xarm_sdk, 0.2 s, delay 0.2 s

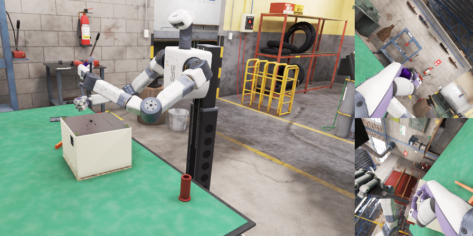R 584 -77 226, -38 87 30, 90 42 -8, 0, tips 18 40 105, 19 52 108, 7 43 68, -10 41 61, -21 40 55. L 542 -132 399, -64 -76 9, -77 63 -11, 0, tips 36 -63 103, 20 -37 69, 5 -36 69, -9 -32 65, -22 -30 62. Base. Camera 834 1456 655, -44 -84 -32, -89 45 5
right.set_servo_cartesian([584.1, -77.4, 225.8, -14.3, -71.8, -51.5])
right.set_gripper_position(0)
right.move_thumb(17.5, 39.8, 105.4)
right.move_index(19.0, 51.9, 108.1)
right.move_middle(6.5, 43.4, 68.4)
right.move_ring(-9.5, 41.2, 61.0)
right.move_little(-21.4, 40.0, 54.9)
left.set_servo_cartesian([541.5, -132.0, 399.0, -51.3, -82.1, 101.5])
left.set_gripper_position(0)
left.move_thumb(35.5, -63.3, 102.9)
left.move_index(19.9, -36.6, 68.9)
left.move_middle(5.5, -35.7, 68.8)
left.move_ring(-8.9, -31.8, 64.7)
left.move_little(-21.5, -30.1, 62.4)
base.move(0.0, 0.0, 0.0)

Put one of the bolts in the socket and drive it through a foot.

right.set_servo_cartesian([582.8, -77.3, 219.7, -14.4, -71.8, -51.4])
right.move_thumb(18.5, 41.7, 104.4)
right.move_index(18.9, 50.2, 106.8)
right.move_middle(6.5, 43.5, 68.7)
right.move_ring(-9.6, 41.3, 60.9)
right.move_little(-21.0, 40.2, 55.4)
left.set_servo_cartesian([541.2, -132.1, 400.1, -52.6, -82.1, 102.7])
left.move_thumb(33.9, -65.2, 102.0)
left.move_index(20.4, -45.2, 59.4)
left.move_middle(4.9, -45.7, 56.8)
left.move_ring(-10.3, -42.8, 51.2)
left.move_little(-22.3, -40.2, 46.4)
base.move(0.0, 0.1, 0.0)
